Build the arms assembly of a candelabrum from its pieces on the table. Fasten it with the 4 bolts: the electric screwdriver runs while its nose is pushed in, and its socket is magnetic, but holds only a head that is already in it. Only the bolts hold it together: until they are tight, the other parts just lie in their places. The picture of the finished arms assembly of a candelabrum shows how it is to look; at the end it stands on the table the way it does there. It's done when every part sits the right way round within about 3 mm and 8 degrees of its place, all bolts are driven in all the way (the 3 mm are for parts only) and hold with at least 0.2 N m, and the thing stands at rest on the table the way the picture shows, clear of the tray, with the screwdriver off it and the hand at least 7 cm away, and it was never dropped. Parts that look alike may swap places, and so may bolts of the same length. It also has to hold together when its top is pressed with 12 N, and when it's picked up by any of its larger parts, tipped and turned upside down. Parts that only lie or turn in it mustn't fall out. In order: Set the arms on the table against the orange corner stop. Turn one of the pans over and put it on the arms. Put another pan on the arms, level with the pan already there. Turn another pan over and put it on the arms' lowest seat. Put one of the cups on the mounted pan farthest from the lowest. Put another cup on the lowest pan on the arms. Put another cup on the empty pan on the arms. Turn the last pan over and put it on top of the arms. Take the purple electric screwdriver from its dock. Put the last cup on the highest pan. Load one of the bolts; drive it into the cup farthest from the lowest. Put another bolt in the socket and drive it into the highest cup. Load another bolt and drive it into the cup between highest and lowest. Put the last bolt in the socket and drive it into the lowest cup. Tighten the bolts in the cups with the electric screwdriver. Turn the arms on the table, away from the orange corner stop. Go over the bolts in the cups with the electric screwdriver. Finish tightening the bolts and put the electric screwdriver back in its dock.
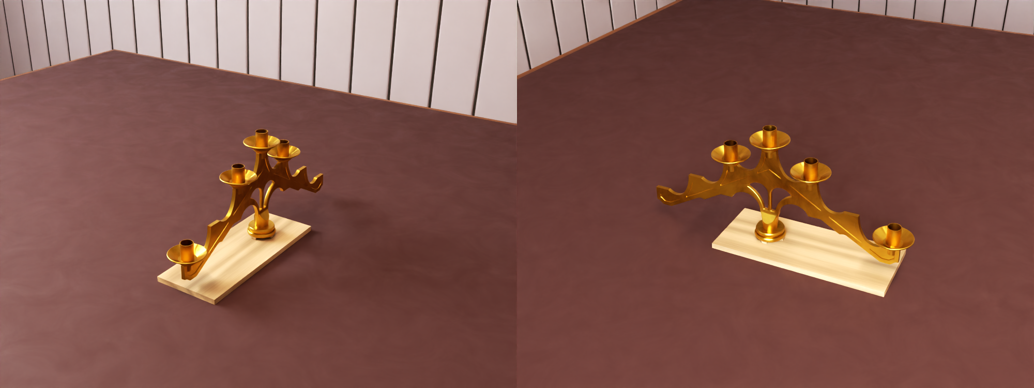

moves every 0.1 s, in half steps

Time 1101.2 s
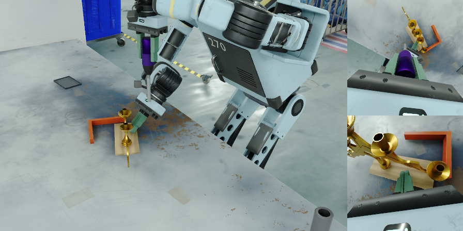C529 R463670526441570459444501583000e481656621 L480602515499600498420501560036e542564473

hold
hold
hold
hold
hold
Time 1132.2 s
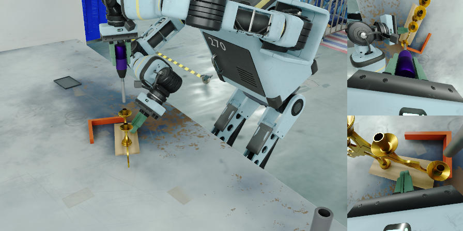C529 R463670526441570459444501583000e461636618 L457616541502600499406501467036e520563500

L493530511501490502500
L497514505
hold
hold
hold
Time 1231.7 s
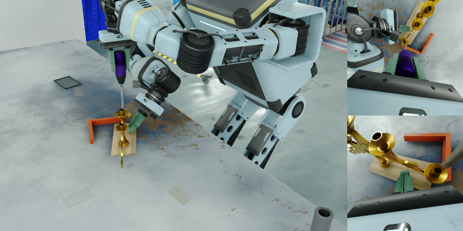C529 R462670526441569459444501583000e459639618 L456621543502600499408501461036e514591502

hold
hold
hold
hold
hold
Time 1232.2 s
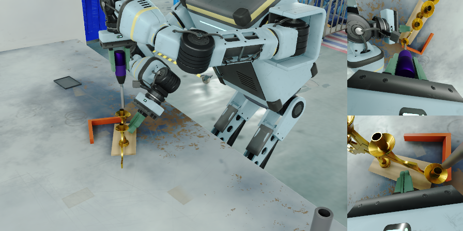C529 R462670526441569459444501583000e459639618 L456621543502600499408501461036e514591502

hold
hold
hold
hold
hold
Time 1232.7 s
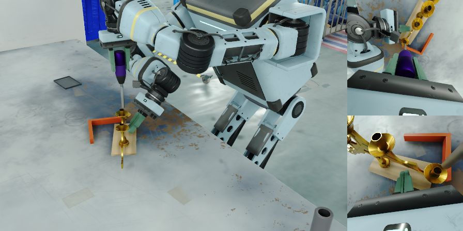C529 R462670526441569459444501583000e459639618 L456621543502600499408501461036e514591502

hold
hold
hold
hold
hold
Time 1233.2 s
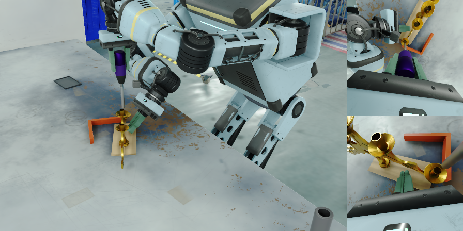C529 R462670526441569459444501583000e459639618 L456621543502600499408501461036e514591502

hold
hold
hold
hold
hold
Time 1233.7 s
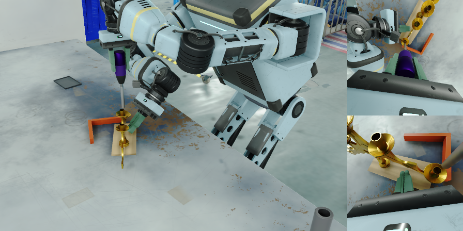C529 R462670526441569459444501583000e459639618 L456621543502600499408501461036e514591502

hold
hold
hold
hold
hold
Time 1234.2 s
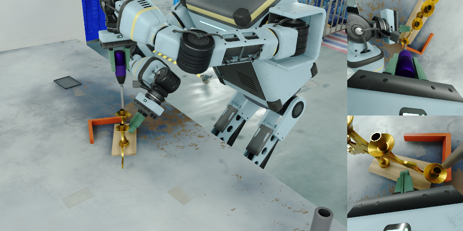C529 R462670526441569459444501583000e459639618 L456621543502600499408501461036e514591502

hold
hold
hold
hold
hold
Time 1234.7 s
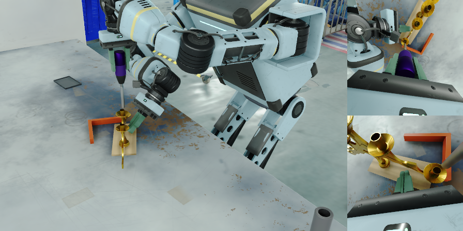C529 R462670526441569459444501583000e459639618 L456621543502600499408501461036e514591502

hold
hold
hold
hold
hold
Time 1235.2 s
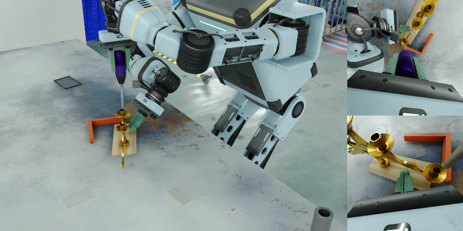C529 R462670526441569459444501583000e459639618 L456621543502600499408501461036e514591502

hold
hold
hold
hold
hold
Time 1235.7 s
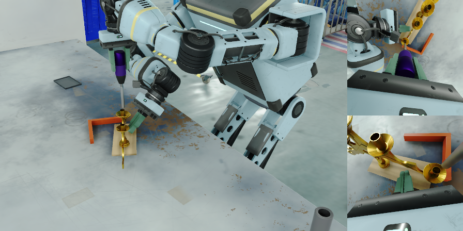C529 R462670526441569459444501583000e459639618 L456621543502600499408501461036e514591502

hold
hold
hold
hold
hold
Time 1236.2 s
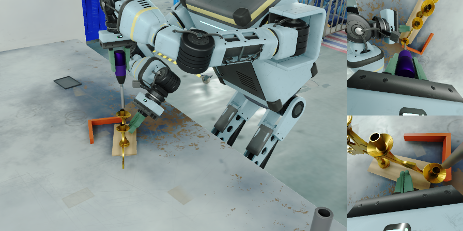C529 R462670526441569459444501583000e459639618 L456621543502600499408501461036e514591502

hold
hold
hold
hold
hold
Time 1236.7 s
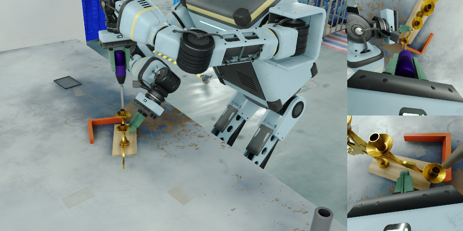C529 R462670526441569459444501583000e459639618 L456621543502600499408501461036e514591502

hold
hold
hold
hold
hold
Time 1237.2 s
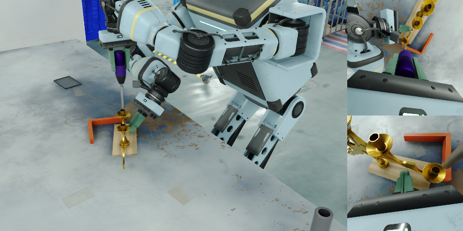C529 R462670526441569459444501583000e459639618 L456621543502600499408501461036e514591502

hold
hold
hold
hold
hold
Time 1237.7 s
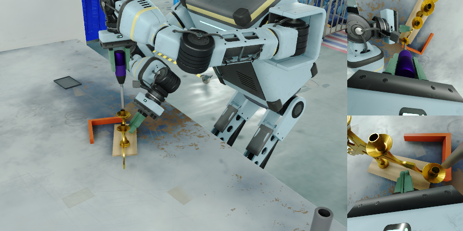C529 R462670526441569459444501583000e459639618 L456621543502600499408501461036e514591502

hold
hold
hold
hold
hold
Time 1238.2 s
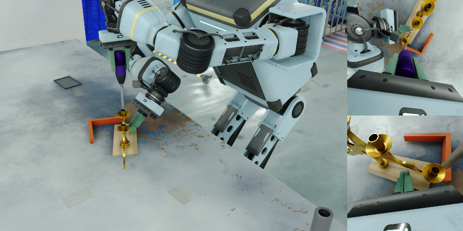C529 R462670526441569459444501583000e459639618 L456621543502600499408501461036e514591502

hold
hold
hold
hold
hold
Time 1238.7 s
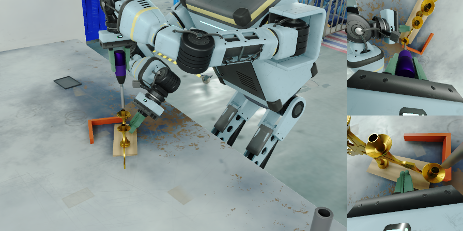C529 R462670526441569459444501583000e459639618 L456621543502600499408501461036e514591502

hold
hold
hold
hold
hold
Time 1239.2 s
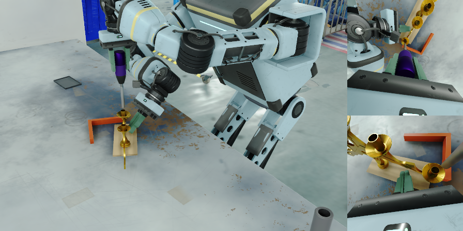C529 R462670526441569459444501583000e459639618 L456621543502600499408501461036e514591502

hold
hold
hold
hold
hold
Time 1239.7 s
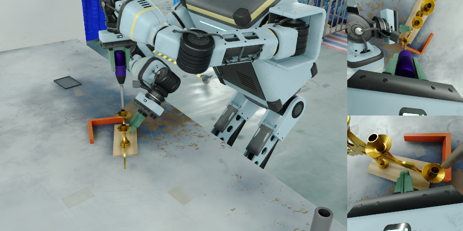C529 R462670526441569459444501583000e459639618 L456621543502600499408501461036e514591502

hold
hold
hold
hold
hold
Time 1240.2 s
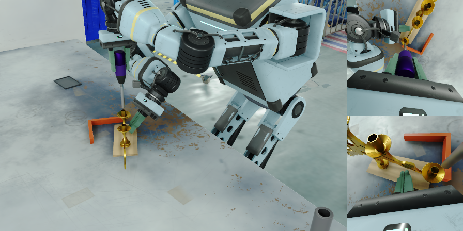C529 R462670526441569459444501583000e459639618 L456621543502600499408501461036e514591502

hold
hold
hold
hold
hold
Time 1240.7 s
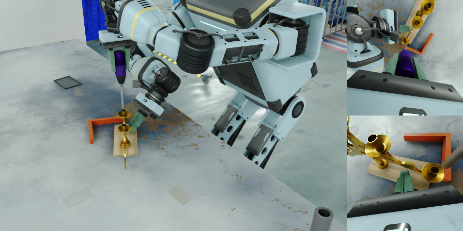C529 R462670526441569459444501583000e459639618 L456621543502600499408501461036e514591502

hold
hold
hold
hold
hold
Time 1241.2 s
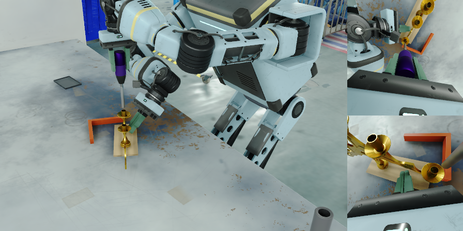C529 R462670526441569459444501583000e459639618 L456621543502600499408501461036e514591502

hold
hold
hold
hold
hold
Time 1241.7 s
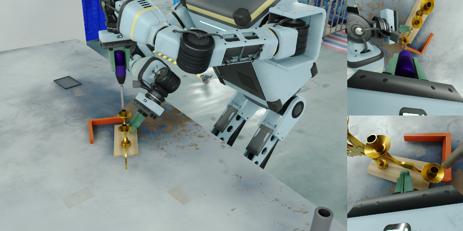C529 R462670526441569459444501583000e459639618 L456621543502600499408501461036e514591502

hold
hold
hold
hold
hold
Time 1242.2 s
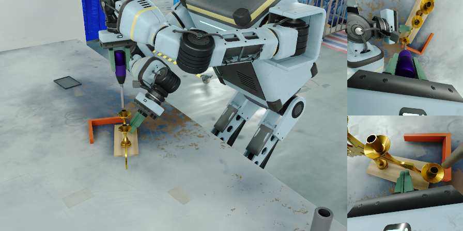C529 R462670526441569459444501583000e459639618 L456621543502600499408501461036e514591502

hold
hold
hold
hold
hold
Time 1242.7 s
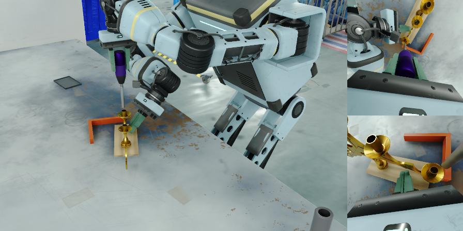C529 R462670526441569459444501583000e459639618 L456621543502600499408501461036e514591502

hold
hold
hold
hold
hold
